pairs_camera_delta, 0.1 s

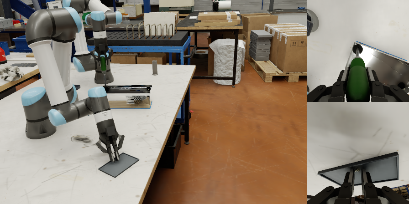R -166 225 1237, 28 96 -9, 88 -22 43, 13. L -305 -241 1780, 5 93 37, 96 -15 24, 30. Camera 703, -4 -92 -38

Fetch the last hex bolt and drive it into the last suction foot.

R: position x=+0 y=+0 z=+0 rotation rx=+0.0 ry=+0.0 rz=+0.0 | L: position x=+0 y=+4 z=+1 rotation rx=+0.0 ry=+0.1 rz=-0.1 grip=-30
